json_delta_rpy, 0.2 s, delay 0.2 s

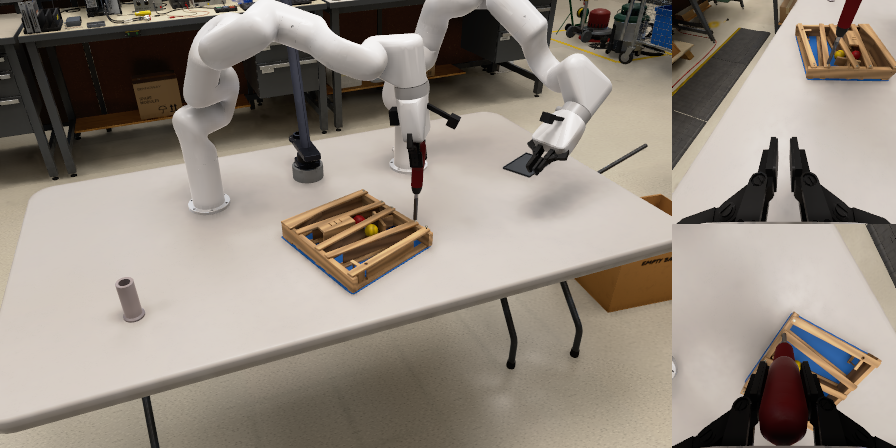R 459 157 248, 8 11 -99, 77 -63 -1, 34. L 504 479 180, 23 -76 -60, -95 -30 1, 12. Camera 1566 -414 833, -81 26 -53, 33 94 -4

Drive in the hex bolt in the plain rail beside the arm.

{"right": {"grip": 0.00}}
